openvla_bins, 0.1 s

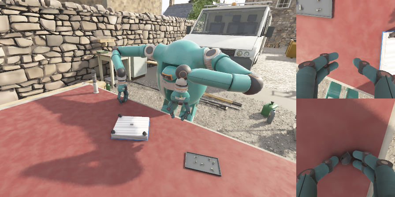R -206 18 1206, -2 90 43, 48 -37 80, 30, tips 0 -24 146, 12 23 146, -12 23 147. L 156 93 778, -2 90 43, -98 -11 19, 30, tips 0 24 145, 12 -23 146, -12 -23 147. Base. Camera 1312, 2 -90 -43

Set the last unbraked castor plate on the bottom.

128 128 128 128 128 128 30 128 128 128 128 126 128 128 128 128 128 128 128 128 128 128 60 128 128 128 128 128 128 128 128 128 128 128 128
